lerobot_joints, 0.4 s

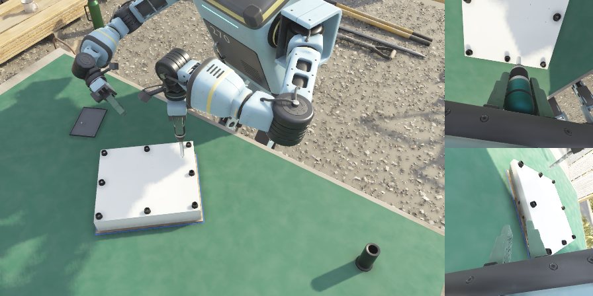R joints 62 43 -48 90 114 -68 41, 484 -139 873, -10 88 -47, 40 47 79, 23. L joints 113 40 -81 114 93 -97 37, 445 159 1011, 1 -1 -100, -60 -80 0, 31. Torso joints 436. Base. Camera 863 829 1819, -43 -49 -76, -76 65 0
{"right_j1.pos": 61.9, "right_j2.pos": 43.4, "right_j3.pos": -47.6, "right_j4.pos": 89.5, "right_j5.pos": 114.4, "right_j6.pos": -68.0, "right_j7.pos": 40.5, "right_grip.pos": 21, "left_j1.pos": 113.2, "left_j2.pos": 40.3, "left_j3.pos": -81.3, "left_j4.pos": 113.7, "left_j5.pos": 93.0, "left_j6.pos": -97.1, "left_j7.pos": 36.7, "left_grip.pos": 28, "t1.pos": 436.1, "forward.pos": 0.0, "left.pos": 0.0, "turn_left.pos": 0.0}

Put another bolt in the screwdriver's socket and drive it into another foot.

{"right_j1.pos": 65.8, "right_j2.pos": 42.3, "right_j3.pos": -47.9, "right_j4.pos": 85.7, "right_j5.pos": 104.9, "right_j6.pos": -74.9, "right_j7.pos": 11.5, "right_grip.pos": 18, "left_j1.pos": 110.3, "left_j2.pos": 46.4, "left_j3.pos": -81.7, "left_j4.pos": 115.1, "left_j5.pos": 90.7, "left_j6.pos": -95.8, "left_j7.pos": 28.6, "left_grip.pos": 0, "t1.pos": 436.2, "forward.pos": 0.2, "left.pos": -0.2, "turn_left.pos": 0.0}
